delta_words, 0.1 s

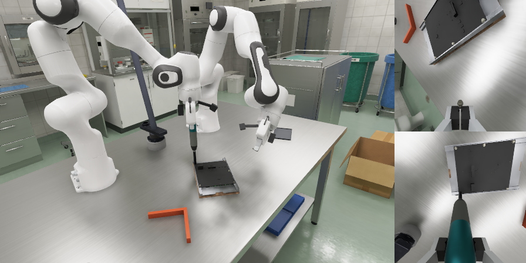R -42 368 907, 0 100 0, 2 0 -100, 31. L 230 487 889, -44 76 -47, 23 60 76, 2. Camera 585, -2 41 91, 100 5 0

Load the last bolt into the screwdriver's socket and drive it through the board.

R left 1 down 4 tipleft 1 close 31 L left 42 down 4 away 11 tipaway 4 ccw 11 tipleft 10 close 1
